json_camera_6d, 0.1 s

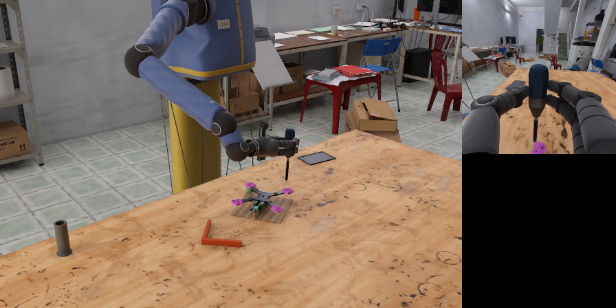R 208 -41 1818, 71 -11 70, 69 29 -66, 28, tips 0 -28 176, 15 22 178, -15 22 178. Base. Camera 893, 0 -93 -38
{"arm": {"position": [0.208, -0.041, 1.818], "rotation": [0.129, -0.952, -0.277, 0.693, 0.286, -0.661], "gripper": 0.028, "thumb": [0.000, -0.028, 0.176], "index": [0.015, 0.022, 0.178], "middle": [-0.015, 0.022, 0.178]}, "base": [0.000, 0.000, 0.000]}

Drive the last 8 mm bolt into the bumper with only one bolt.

{"arm": {"position": [0.202, -0.035, 1.811], "rotation": [0.073, -0.945, -0.319, 0.688, 0.279, -0.670], "gripper": 0.013, "thumb": [0.000, -0.004, 0.167], "index": [0.015, 0.004, 0.171], "middle": [-0.015, 0.003, 0.170]}, "base": [0.000, 0.000, 0.000]}
